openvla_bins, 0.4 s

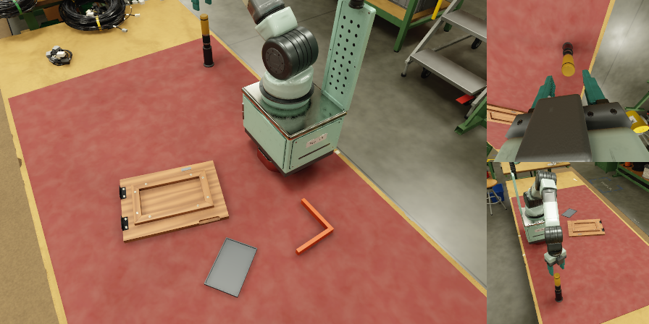R -161 -619 1402, 2 65 76, 65 -58 49, 56. Camera 1690, -1 -65 -76

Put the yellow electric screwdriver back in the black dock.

done
